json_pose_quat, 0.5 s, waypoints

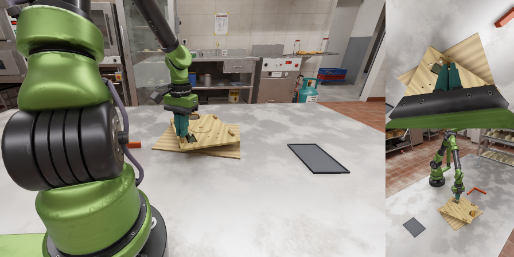R 344 -101 59, 0 0 -100, 54 84 0, 6. Camera -174 -122 314, 90 -2 -43, -3 -100 -1
{"arm": {"position": [0.344, -0.101, 0.059], "rotation": [0.000, 0.282, 0.959, -0.001], "gripper": 0.006}}

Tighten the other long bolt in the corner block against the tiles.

{"arm": {"position": [0.341, -0.104, 0.058], "rotation": [0.002, 0.623, 0.782, -0.002], "gripper": 0.007}}
